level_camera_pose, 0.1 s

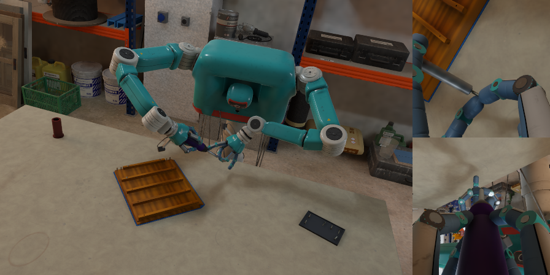R 42 728 1108, 71 62 35, 11 -58 81, 29, tips 0 -20 122, 21 0 122, 0 22 122, -21 0 122. L 148 827 1161, -64 76 -14, -21 0 98, 0, tips 0 6 111, 75 0 122, 0 -6 110, -75 0 122. Base. Camera 915, 6 53 85, 99 -12 0
R510682527571562535511442581029t500500500i500500500m500500500r500500500 L537707540436576486479500598000t500500500i500500500m500500500r500500500 B500500500

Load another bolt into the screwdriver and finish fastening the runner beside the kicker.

R510682527571562535511442581014t501523487i465498476m506469481r529498482 L537707540436576486479500598007t500504500m500495500r499500500
